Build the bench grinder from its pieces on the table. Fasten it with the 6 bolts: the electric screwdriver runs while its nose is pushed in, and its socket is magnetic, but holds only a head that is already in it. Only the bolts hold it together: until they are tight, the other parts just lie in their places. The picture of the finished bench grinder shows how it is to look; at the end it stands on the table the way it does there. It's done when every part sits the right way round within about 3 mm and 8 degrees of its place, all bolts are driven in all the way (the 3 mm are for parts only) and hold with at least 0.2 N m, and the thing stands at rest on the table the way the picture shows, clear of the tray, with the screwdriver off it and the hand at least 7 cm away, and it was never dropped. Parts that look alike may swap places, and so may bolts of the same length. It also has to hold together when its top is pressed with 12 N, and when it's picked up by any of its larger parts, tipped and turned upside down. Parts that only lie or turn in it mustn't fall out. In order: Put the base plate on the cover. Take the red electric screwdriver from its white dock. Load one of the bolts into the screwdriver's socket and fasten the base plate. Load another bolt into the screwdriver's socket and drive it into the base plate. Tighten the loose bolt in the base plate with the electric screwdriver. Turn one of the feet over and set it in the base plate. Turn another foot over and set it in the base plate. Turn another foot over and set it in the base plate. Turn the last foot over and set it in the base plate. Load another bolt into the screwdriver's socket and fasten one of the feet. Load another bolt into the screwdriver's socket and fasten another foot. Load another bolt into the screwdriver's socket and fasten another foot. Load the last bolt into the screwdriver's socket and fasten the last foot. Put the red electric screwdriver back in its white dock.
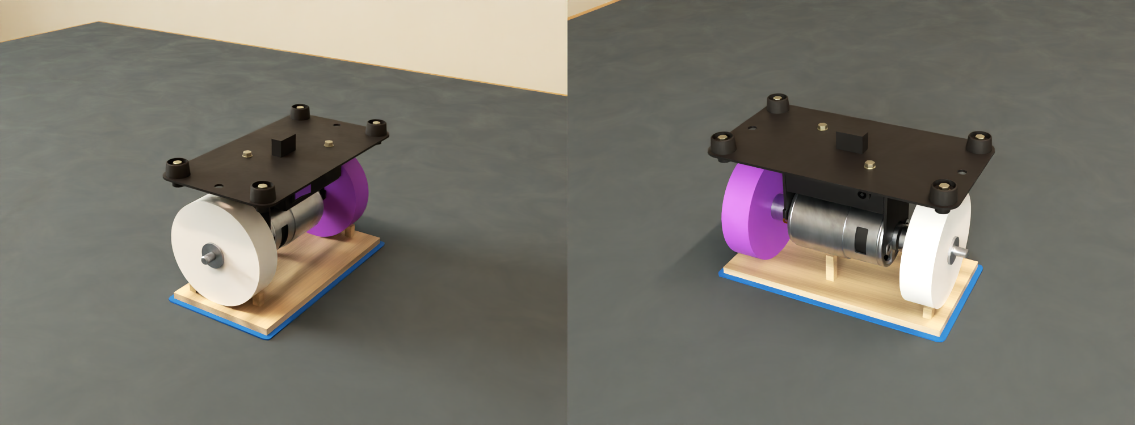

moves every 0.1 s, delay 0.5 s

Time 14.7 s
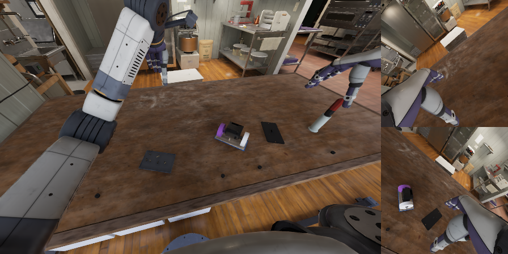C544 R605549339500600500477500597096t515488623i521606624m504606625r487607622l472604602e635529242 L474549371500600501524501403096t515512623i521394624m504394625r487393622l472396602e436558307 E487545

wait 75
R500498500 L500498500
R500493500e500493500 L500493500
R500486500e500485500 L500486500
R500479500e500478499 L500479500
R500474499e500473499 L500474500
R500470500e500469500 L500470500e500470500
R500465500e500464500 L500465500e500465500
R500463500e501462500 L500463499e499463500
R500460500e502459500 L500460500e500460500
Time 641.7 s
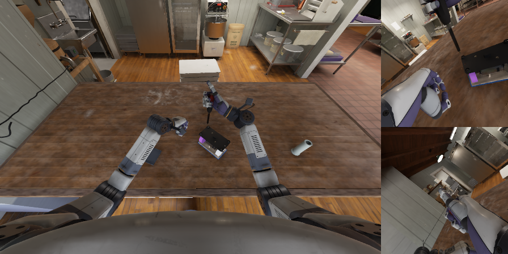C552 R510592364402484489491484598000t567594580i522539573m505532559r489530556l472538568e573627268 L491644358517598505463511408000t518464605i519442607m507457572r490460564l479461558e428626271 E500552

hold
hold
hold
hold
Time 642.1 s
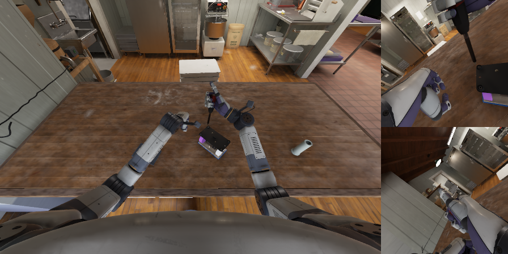C552 R511593365402482490493484599000t567594580i522539573m505532559r489530556l472538568e572628267 L494641363511599512485514402002t518466606i518440608m507457574r490459566l479461559e432625276 E500552

hold
hold
hold
hold
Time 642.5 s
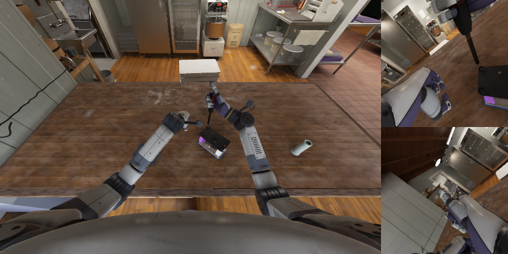C552 R511593365402482491493485599000t567594580i522539573m505532559r489530556l472538568e572628267 L494641364510599513487514402002t518466606i518440608m507457574r490459566l479461559e432624277 E500552

hold
hold
hold
hold
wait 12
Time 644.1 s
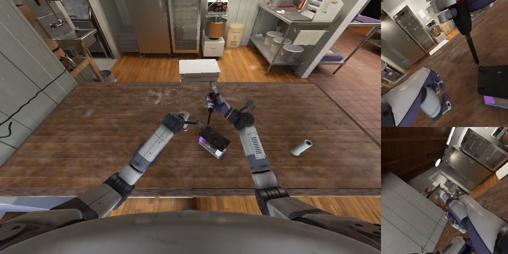C552 R511593365402482491493485599000t567594580i522539573m505532559r489530556l472538568e572628267 L494641364510599513487514402002t518466606i518440608m507457574r490459566l479461559e432624277 E500552

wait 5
R500500499 L502499503500503500500e493496506
R501501499 L503499507500507500500e485489515
R502503498501500499500 L505499516500515500500
R503505498 L508500523500522500500
R502505498501499500500 L510499529500527500500
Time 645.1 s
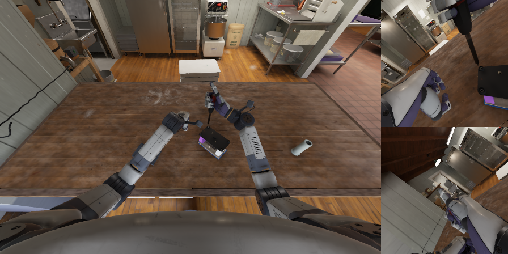C552 R511593365402482491493485599000t567594580i522539573m505532559r489530556l472538568e572628267 L494641364510599513487514402002t518466606i518440608m507457574r490459566l479461559e432624277 E500552

R502503499501499500500 L512498532500530500500
R501501499 L511498533500531499500
L511498533500531499500
L511498532501530499500
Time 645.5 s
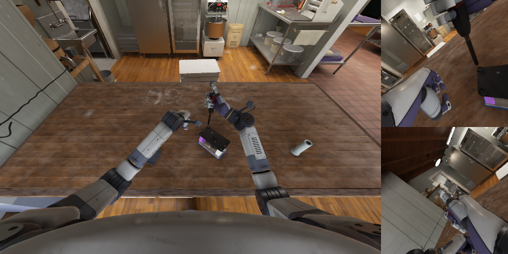C552 R512594365402482491493485599000t567594580i522539573m505532559r489530556l472538568e572628267 L496641368511599512475514404002t518466606i518440608m507457574r490459566l479461559e428619284 E500552

L512497531501528499500
L509498524501522499500
L506498516500515499500
L502499507500508500500
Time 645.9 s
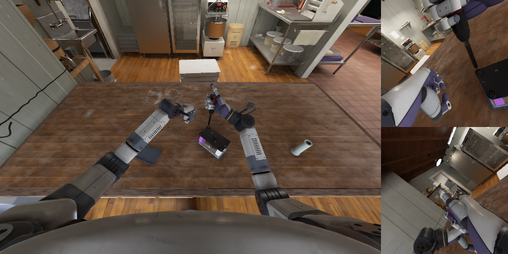C552 R512595364402482490493484598000t567594580i522539573m505532559r489530556l472538568e572628266 L500641379514599506440513421002t518466606i518440608m507457574r490459566l479461559e428608297 E500552

hold
hold
hold
hold
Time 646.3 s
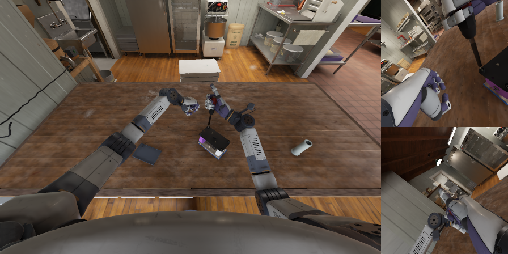C552 R512595364402482490492484598000t567594580i522539573m505532559r489530556l472538568e572628266 L504641390515599501417513445002t518466606i518440608m507457574r490459566l479461559e437597308 E500552

hold
hold
hold
hold
